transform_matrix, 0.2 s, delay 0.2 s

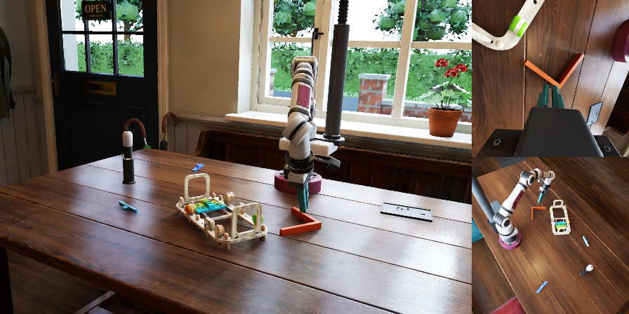R 382 158 83, -43 -2 -90, -90 -3 43, 6. Camera 1375 488 471, -85 -46 -24, -49 87 3
matrix: 0.034 -0.902 -0.430 0.382 -0.999 -0.026 -0.025 0.158 0.011 0.431 -0.902 0.083; gripper: 0.006

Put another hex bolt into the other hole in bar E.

matrix: -0.217 -0.915 -0.341 0.416 -0.964 0.255 -0.071 0.088 0.152 0.313 -0.938 0.095; gripper: 0.000
